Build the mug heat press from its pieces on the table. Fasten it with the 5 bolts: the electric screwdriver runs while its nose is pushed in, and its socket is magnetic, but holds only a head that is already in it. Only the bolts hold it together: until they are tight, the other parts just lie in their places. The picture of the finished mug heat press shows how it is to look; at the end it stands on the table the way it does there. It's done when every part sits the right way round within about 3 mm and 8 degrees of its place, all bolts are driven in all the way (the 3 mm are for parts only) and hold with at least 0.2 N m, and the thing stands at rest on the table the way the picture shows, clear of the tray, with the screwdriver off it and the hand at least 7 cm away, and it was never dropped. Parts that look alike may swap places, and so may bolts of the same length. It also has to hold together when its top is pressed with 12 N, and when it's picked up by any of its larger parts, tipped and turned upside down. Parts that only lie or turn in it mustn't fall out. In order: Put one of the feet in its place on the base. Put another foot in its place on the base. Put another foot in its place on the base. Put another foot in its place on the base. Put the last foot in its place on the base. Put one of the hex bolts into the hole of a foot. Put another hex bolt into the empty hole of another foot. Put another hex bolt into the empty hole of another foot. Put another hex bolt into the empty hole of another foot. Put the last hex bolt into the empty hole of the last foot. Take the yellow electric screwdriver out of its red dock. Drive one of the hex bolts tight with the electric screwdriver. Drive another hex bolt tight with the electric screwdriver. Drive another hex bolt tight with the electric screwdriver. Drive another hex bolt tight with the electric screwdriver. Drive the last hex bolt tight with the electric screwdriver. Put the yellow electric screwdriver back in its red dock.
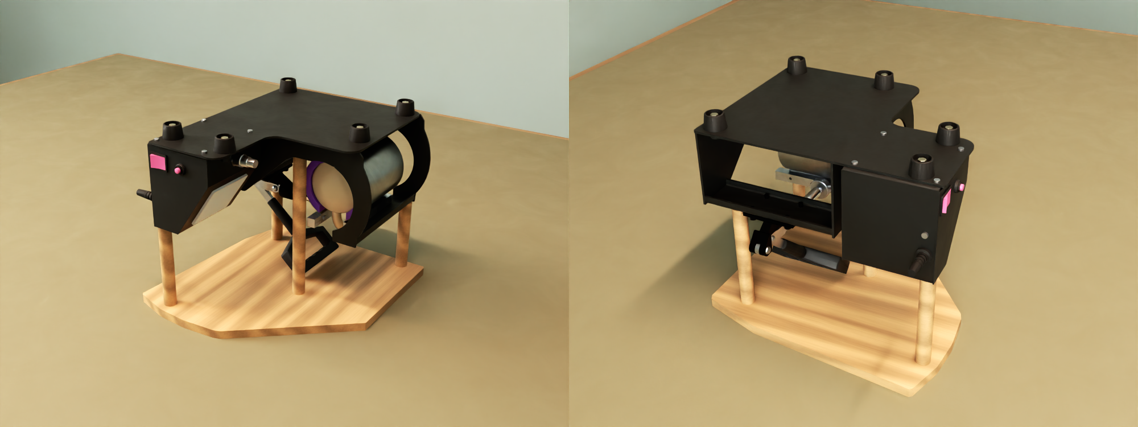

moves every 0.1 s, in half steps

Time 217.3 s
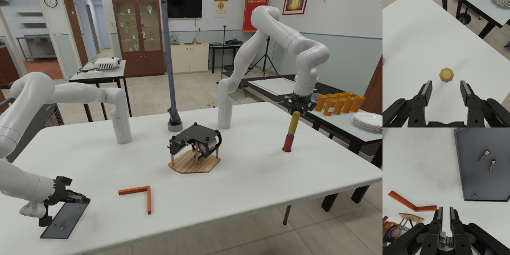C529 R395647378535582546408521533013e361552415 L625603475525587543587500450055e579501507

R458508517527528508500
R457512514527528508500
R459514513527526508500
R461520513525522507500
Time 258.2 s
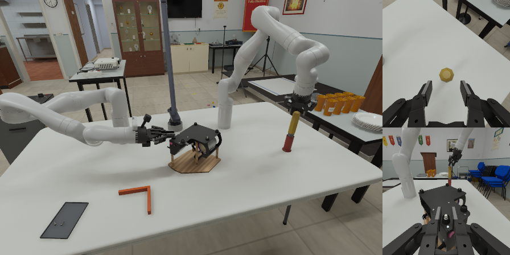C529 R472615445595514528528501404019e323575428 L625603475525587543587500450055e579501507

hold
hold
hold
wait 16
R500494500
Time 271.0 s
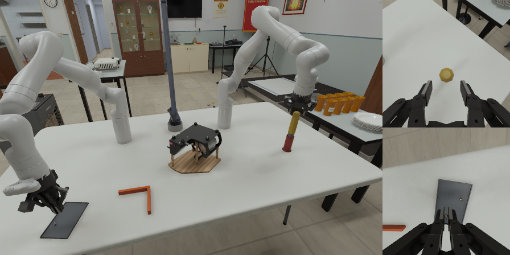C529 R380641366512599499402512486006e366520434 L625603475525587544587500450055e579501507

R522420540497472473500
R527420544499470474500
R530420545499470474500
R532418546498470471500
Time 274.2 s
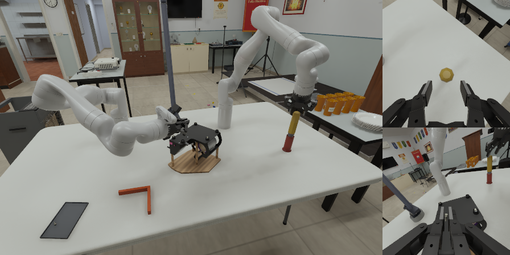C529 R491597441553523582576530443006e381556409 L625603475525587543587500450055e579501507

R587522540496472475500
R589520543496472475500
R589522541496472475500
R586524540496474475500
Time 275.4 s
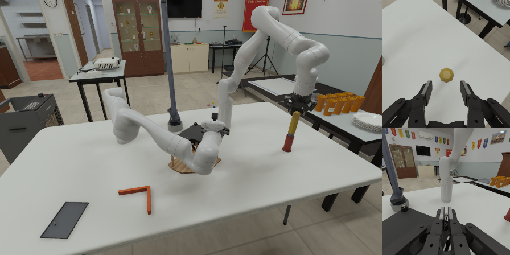C529 R525611457524513596597498476006e436586413 L625603475525587543587500450055e579501507

hold
hold
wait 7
R500502500
R498506499
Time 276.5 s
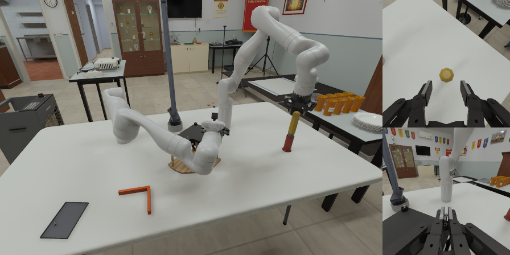C529 R525611457524514596597498476006e436586413 L625603475525587543587500450055e579501507

R497510501
R497510501
R500506500
R501504498
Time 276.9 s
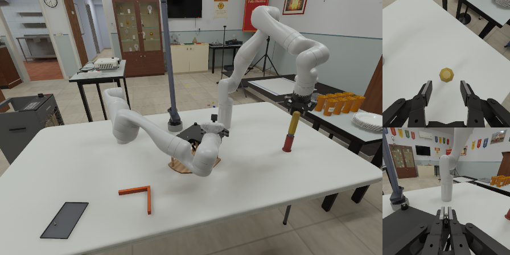C529 R525613457524513596597498476006e435587412 L625603475525587543587500450055e579501507

hold
hold
hold
R500500500
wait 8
R500500500503500499500
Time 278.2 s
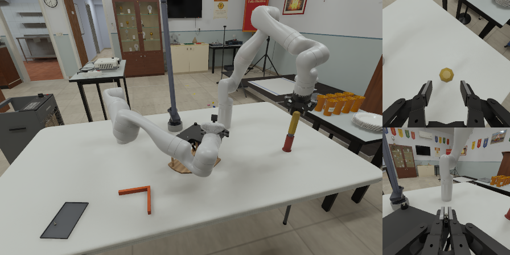C529 R525613457524513596597498476006e436587412 L625603475525587543587500450055e579501507

hold
R500504500
R500504500
hold
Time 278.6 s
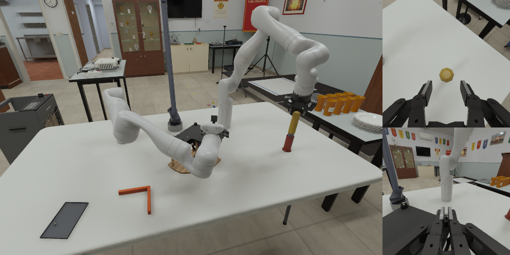C529 R525613457524512596597497476006e436588412 L625603475525587543587500450055e579501507

R500504500
R500504500
R500506500
R500506500
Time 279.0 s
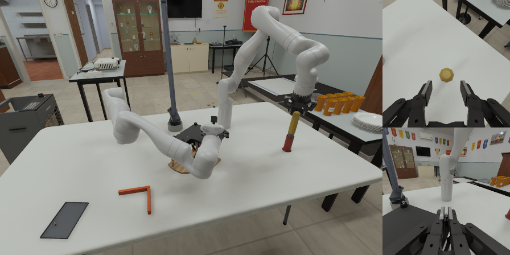C529 R525614457524512596597497476006e436588412 L625603475525587543587500450055e579501507

hold
R500500500
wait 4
R500502500
hold
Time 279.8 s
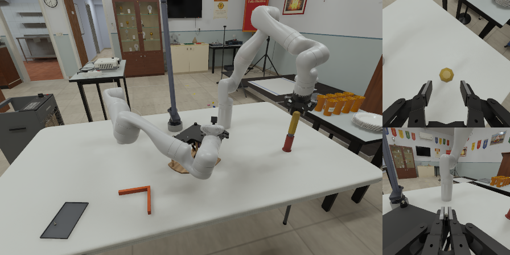C529 R525615457524512596597497476006e436589412 L625603475525587543587500450055e579501507

R500504500
R500504500500500500514
R500502500500500500513
hold
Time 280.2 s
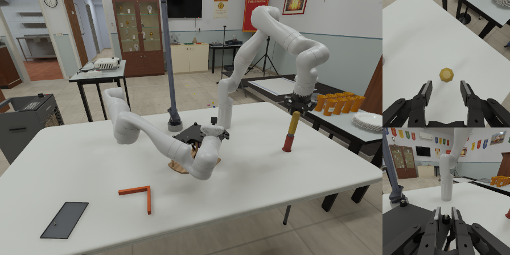C529 R525615457524512596597497476019e436589412 L625603475525587543587500450055e579501507

hold
hold
hold
hold
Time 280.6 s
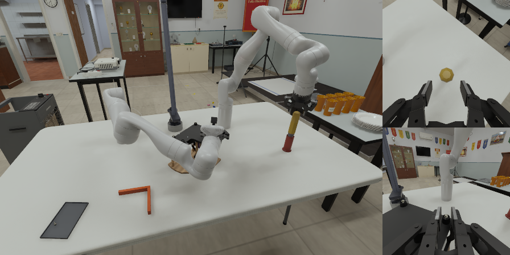C529 R525615457524512596597497476019e436589412 L625603475525587543587500450055e579501507

hold
hold
Re507480505
hold
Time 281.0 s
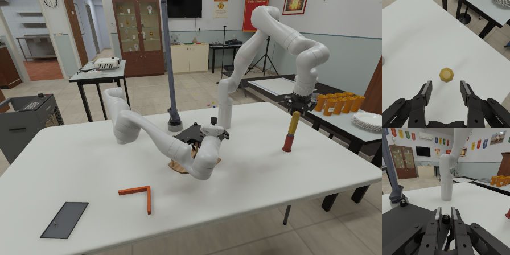C529 R525615457524512596597497476019e436588413 L625603475525587543587500450055e579501507

hold
hold
hold
hold
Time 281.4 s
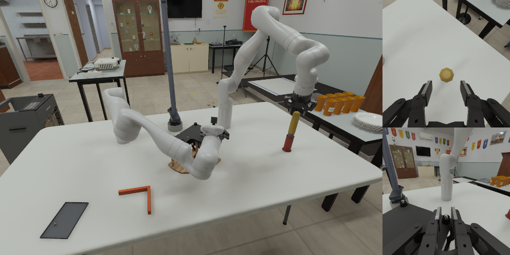C529 R525615457524512596597497476019e437586413 L625603475525587543587500450055e579501507

hold
hold
hold
hold
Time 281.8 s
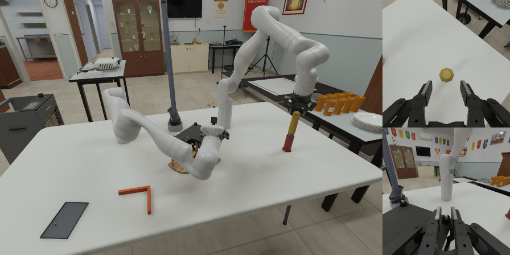C529 R525615457524512596597497476019e437586413 L625603475525587543587500450055e579501507

hold
hold
hold
hold
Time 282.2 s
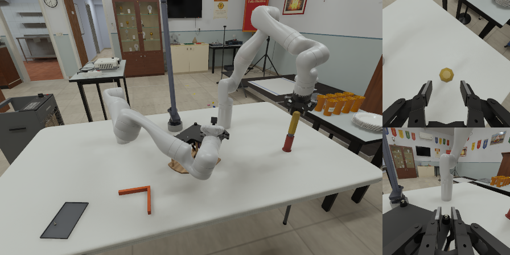C529 R525615457524512596597497476019e437586413 L625603475525587543587500450055e579501507

hold
hold
hold
hold
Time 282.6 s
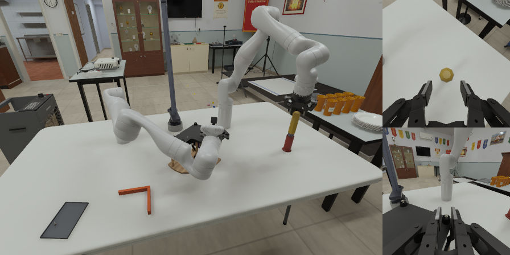C529 R525615457524512596597497476019e437586413 L625603475525587543587500450055e579501507

hold
hold
hold
hold
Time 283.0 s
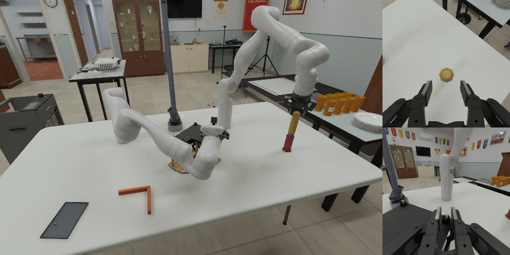C529 R525615457524512596597497476019e437586413 L625603475525587543587500450055e579501507

hold
hold
hold
hold
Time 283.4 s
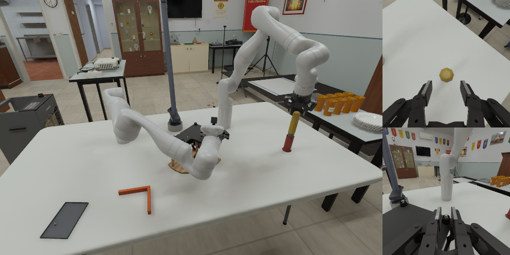C529 R525615457524512596597497476019e437586413 L625603475525587543587500450055e579501507

hold
hold
hold
R500494500
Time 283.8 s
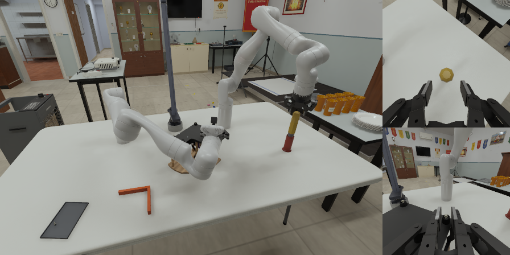C529 R525615457524512596597497476019e437586413 L625603475525587543587500450055e579501507

R500486500
R500470500
R497460497499500504500
R482454491496502511500
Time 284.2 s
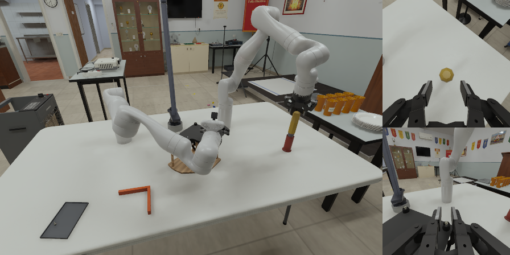C529 R524609457524513596597499476019e436583413 L625603475525587544587500450055e579501507

R461456486492504521500
R437470475488506528500
R422480467486506533500
R411488463487508536500
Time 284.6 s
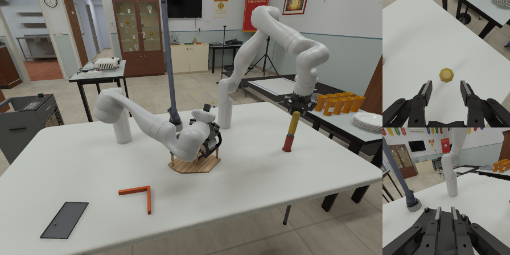C529 R511603451524526593594517471019e424567411 L625603475525587544587500450055e579501507

R404492465487508536500
R402498466487510536500
R403502467487510536494
R404504465486512533500
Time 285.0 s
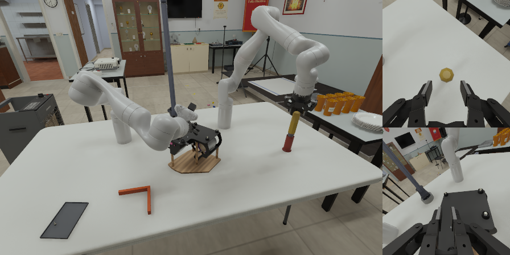C529 R491603444523541588584537461012e408551412 L625603475525587544587500450055e579501507

R405504463486512533500
R404506461486514533500
R406508461486514533500
R407508458484516532500
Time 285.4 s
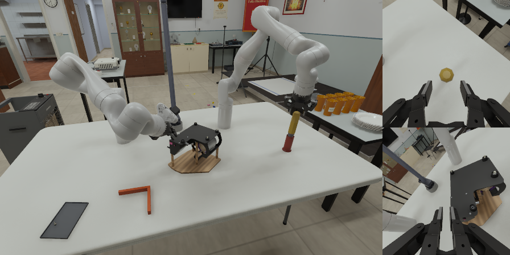C529 R470604436521555581568551448013e395538417 L625603475525587544587500450055e579501507

R409510456486516533500
R409514456485518531500
R411518457485520531500
R413518453485520529500
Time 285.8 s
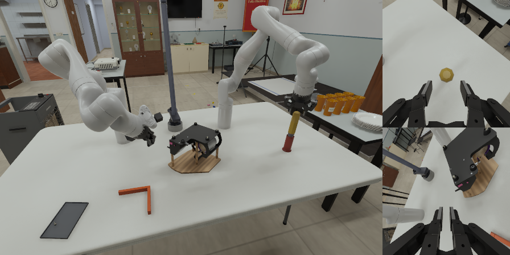C529 R451607427518568571548558433013e387528424 L625603475525587543587500450055e579501507

R414522450485522529500
R415524448483522528500
R417526446482522525500
R417530446482524525500
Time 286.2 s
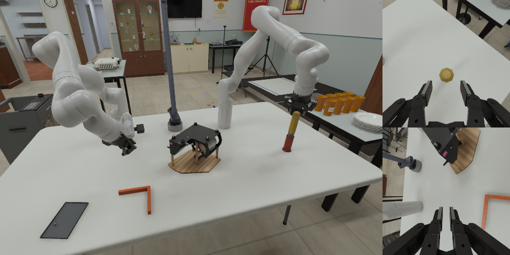C529 R433612416516578560524556421013e381523428 L625603475525587543587500450055e579501507

R421534443482526525500
R426536445483526524500
R427538444483526524500
R428540442482528521500
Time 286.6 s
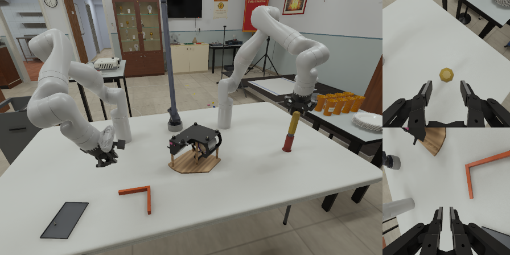C529 R418620404512587548499548412013e377521431 L625603475525587543587500450055e579501507

R429542438482528521500
R430544436481530518500
R435544438481530518500
R433544439481530518500
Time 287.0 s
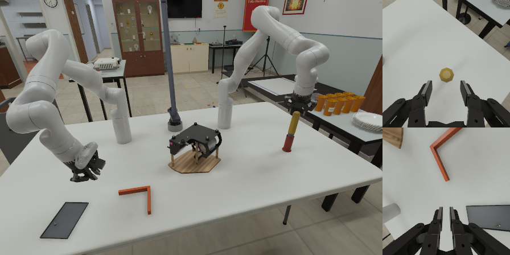C529 R403629391508594534473535410013e375521432 L625603475525587543587500450055e579501507

R436542441479530516500
R435546440480530514500
R437548439479530511500
R439550439479532511500
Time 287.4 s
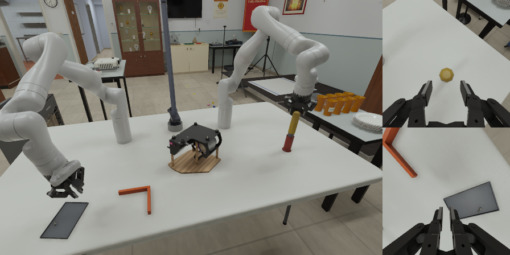C529 R389639378505598519451519415013e373522430 L625603475525587543587500450055e579501507

R435548440479532511500
R440548442479530510500e481514493
R443548447478530507500
R454548458481524506500
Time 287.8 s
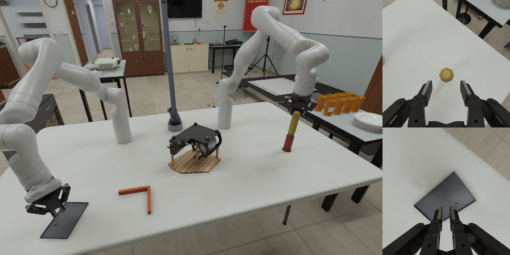C529 R376649366501600505432504427013e369526428 L625603475525587543587500450055e579501507

R464546470486518503500
R484540486
R494526494
R503514497497500501500
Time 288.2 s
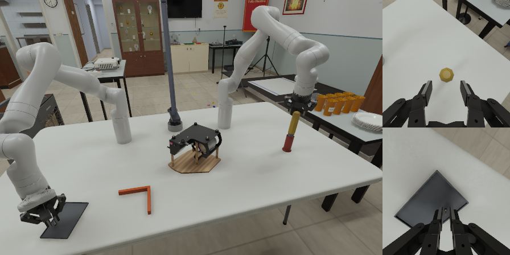C529 R372656363500600500428500431013e367529426 L625603475525587543587500450055e579501507

hold
hold
hold
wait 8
R500502500
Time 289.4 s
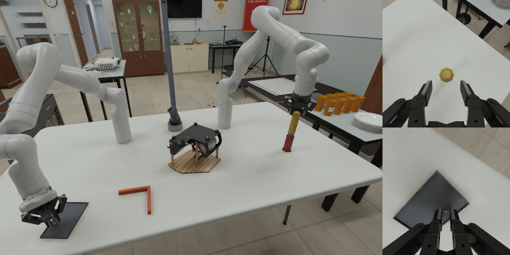C529 R372656363500600500428500431013e368529426 L625603475525587543587500450055e579501507

R500506500
R502510501
R502512501
R502510501
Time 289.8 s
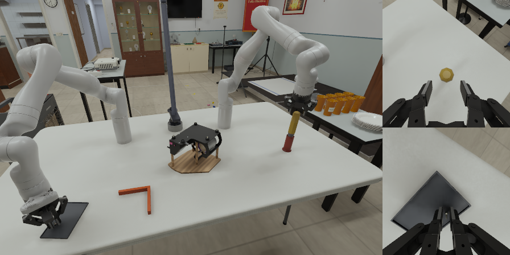C529 R373658363500600500428500431013e368530425 L625603475525587543587500450055e579501507

R500508500
R500506500
R498504499
R500504500500500500487
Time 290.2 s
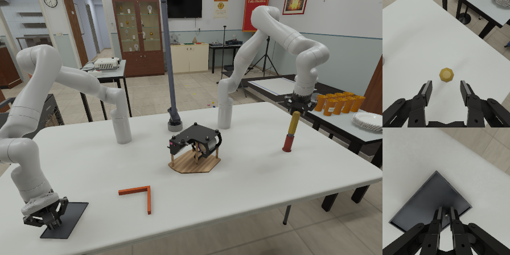C529 R373660363500600500428500431013e368531425 L625603475525587543587500450055e579501507

hold
R500502500
hold
hold
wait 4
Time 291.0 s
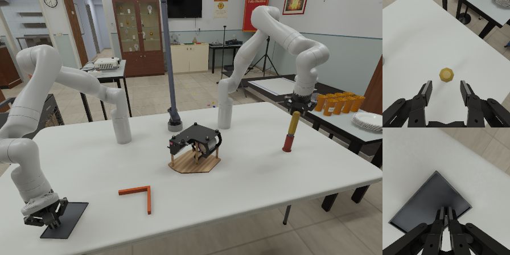C529 R373660363500600500428500431006e368531425 L625603475525587543587500450055e579501507

Re507500498
hold
hold
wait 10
R500498500
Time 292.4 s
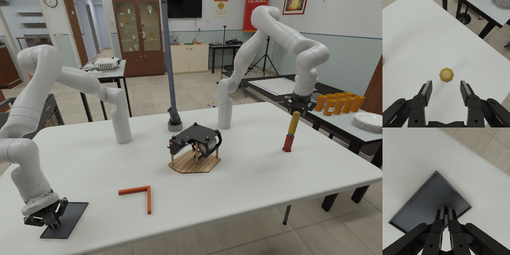C529 R373660363500600500428500431006e369531425 L625603475525587543587500450055e579501507

R500492500
R500480500501500498500
R501464498501498498500
R506452502503494497500
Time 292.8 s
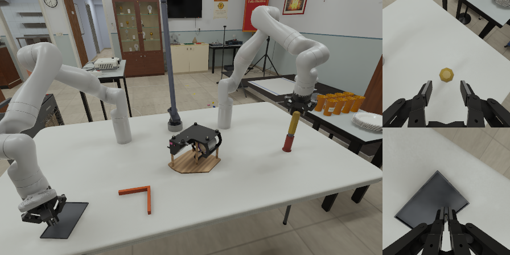C529 R373655363501600500429501430006e368529426 L625603475525587543587500450055e579501507

R517446511506488489500
R530448522510482484500
R546452532512478479500
R564460540515474476500
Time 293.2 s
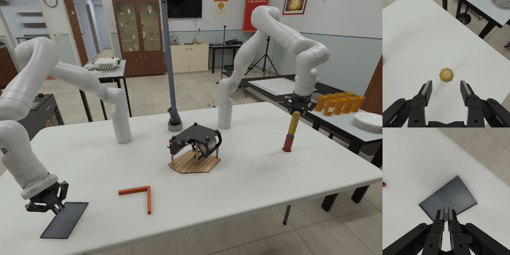C529 R381644368512599508440513421006e365526430 L625603475525587544587500450055e579501507

R569462544513474475500
R572464548512474473500
R576466549511474470500
R576468549511474470500
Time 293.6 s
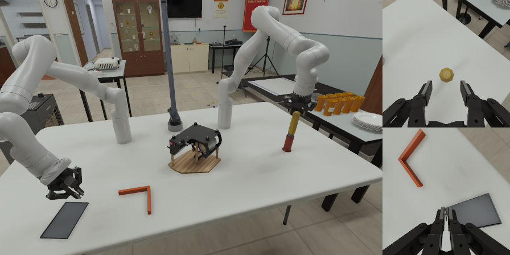C529 R396636378528594519460529413006e361525432 L625603475525587544587500450055e579501507

R578472550509474469500
R578474550509476469500
R578472550507476469500
R580470550505476468500
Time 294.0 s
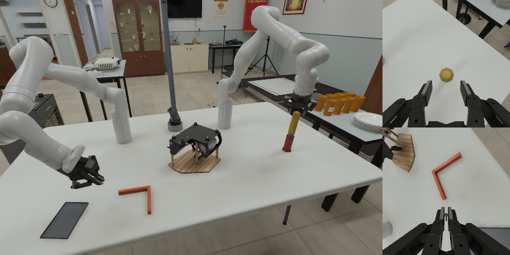C529 R412630389543585530484540410006e358526432 L625603475525587544587500450055e579501507

R577470552503478467500
R575470551503478467500
R575470551503480467500
R577472552502480467500
